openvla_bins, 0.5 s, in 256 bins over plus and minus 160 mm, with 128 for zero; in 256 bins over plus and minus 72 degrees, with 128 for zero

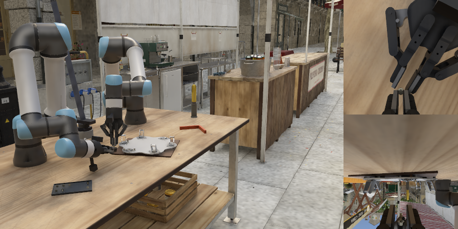R -275 157 1561, 49 10 87, -86 -10 49, 16. L -264 118 1585, 1 100 0, -100 1 4, 6. Camera 576, -2 -97 -23

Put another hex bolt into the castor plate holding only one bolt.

124 127 122 127 128 128 36 128 126 128 128 128 128 0
